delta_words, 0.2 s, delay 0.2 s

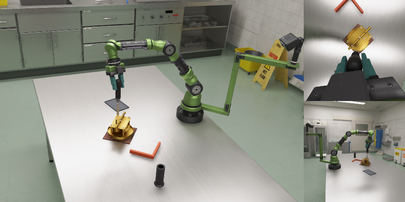R -128 804 1546, 19 96 -20, -75 1 -66, 38. Camera 1079, 3 50 87, 100 -7 0

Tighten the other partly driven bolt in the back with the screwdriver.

R down 2 tipaway 0 close 38
